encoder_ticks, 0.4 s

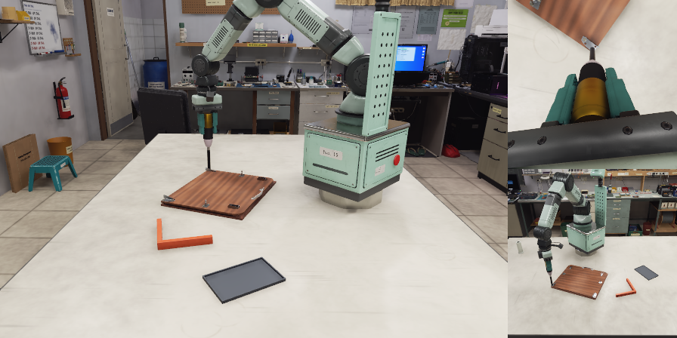R joints -31 45 -8 95 8 41 38, 473 193 167, 0 0 -100, 34 94 0, 34. Camera -596 1012 487, 67 -66 -33, -70 -72 1
1700,2562,1960,3127,2144,2509,2486,34

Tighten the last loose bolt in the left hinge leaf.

1703,2554,1963,3126,2140,2517,2476,0
